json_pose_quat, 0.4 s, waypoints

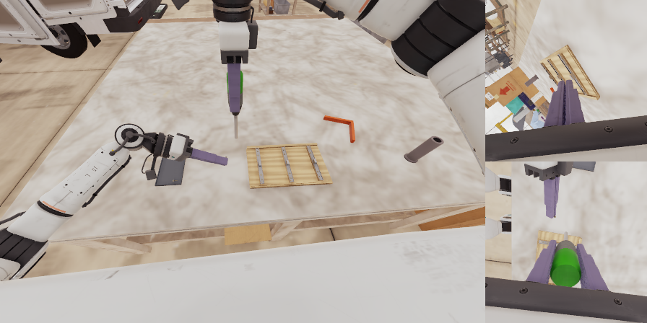R 505 -24 293, 0 2 -100, 100 -2 0, 37. L 450 25 107, -1 -85 -52, 45 46 -77, 2. Base. Camera 141 -7 547, 56 -6 -82, -11 -99 0
{"right": {"position": [0.505, -0.024, 0.293], "rotation": [0.009, -0.714, -0.700, -0.007], "gripper": 0.037}, "left": {"position": [0.450, 0.025, 0.107], "rotation": [0.107, 0.203, 0.848, -0.478], "gripper": 0.002}, "base": [0.000, 0.000, 0.000]}

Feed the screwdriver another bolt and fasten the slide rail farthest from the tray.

{"right": {"position": [0.505, -0.025, 0.294], "rotation": [0.008, -0.714, -0.700, -0.009], "gripper": 0.027}, "left": {"position": [0.475, 0.004, 0.119], "rotation": [0.352, 0.372, 0.702, -0.495], "gripper": 0.000}}
